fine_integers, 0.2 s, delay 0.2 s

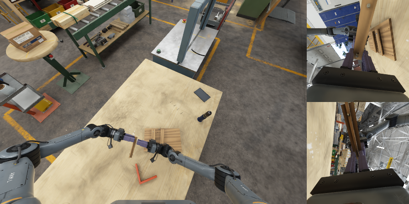R 282 104 155, 27 94 21, -46 -6 88, 11. L 303 144 168, -23 -95 -19, 46 7 -88, 28. Base. Head 0 64. Camera 222 0 931, 44 0 -90, 0 -100 0
28218,10362,15458,-1408,16885,19535,1059,30299,14406,16757,7768,21924,-19043,2770,0,0,0,19,11184

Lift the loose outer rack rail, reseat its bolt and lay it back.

29391,10049,16077,-1978,17164,19673,1059,30297,14427,16770,7769,21928,-19047,0,9,7,0,38,11185
